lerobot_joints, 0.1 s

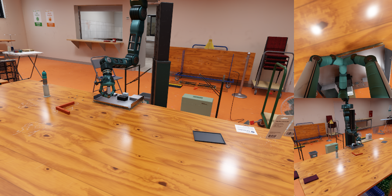R joints -46 4 94 34 -76 121, 294 302 63, 1 0 -100, 22 -98 0, 0, tips 0 -7 136, 8 4 136, -7 4 136. Torso joints 753. Base. Camera 194 1501 494, -13 -93 -34, -99 12 5
{"j1.pos": -45.6, "j2.pos": 4.5, "j3.pos": 94.1, "j4.pos": 33.5, "j5.pos": -76.3, "j6.pos": 121.4, "grip.pos": 0, "thumb_x.pos": 0.0, "thumb_y.pos": -7.2, "thumb_z.pos": 136.1, "index_x.pos": 7.6, "index_y.pos": 4.4, "index_z.pos": 136.2, "middle_x.pos": -7.4, "middle_y.pos": 4.3, "middle_z.pos": 136.1, "t1.pos": 753.0, "forward.pos": 0.0, "left.pos": 0.0, "turn_left.pos": 0.0}

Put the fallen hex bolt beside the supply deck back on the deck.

{"j1.pos": -42.4, "j2.pos": 3.4, "j3.pos": 94.5, "j4.pos": 38.2, "j5.pos": -86.2, "j6.pos": 107.4, "grip.pos": 0, "thumb_x.pos": 0.0, "thumb_y.pos": -4.9, "thumb_z.pos": 134.1, "index_x.pos": 2.6, "index_y.pos": 1.4, "index_z.pos": 133.0, "middle_x.pos": -2.6, "middle_y.pos": 1.4, "middle_z.pos": 132.9, "t1.pos": 753.0, "forward.pos": 0.2, "left.pos": 0.0, "turn_left.pos": 0.0}
